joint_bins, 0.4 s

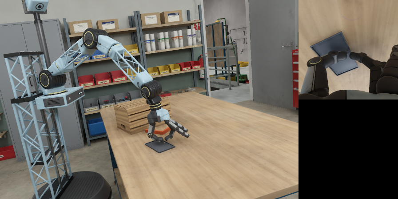R joints 27 61 -7 74 15 40 -48, 793 -411 778, 11 1 -99, 99 11 12, 5, tips 0 -15 158, 30 125 157, 0 13 161, -30 119 162. Torso joints 506. Base. Camera 860 -1593 1250, -10 97 -20, 99 7 -13

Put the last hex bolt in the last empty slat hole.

129 130 130 127 127 127 125 9 128 128 128 128 128 128 128 128 128 128 128 128 128 128 128 128
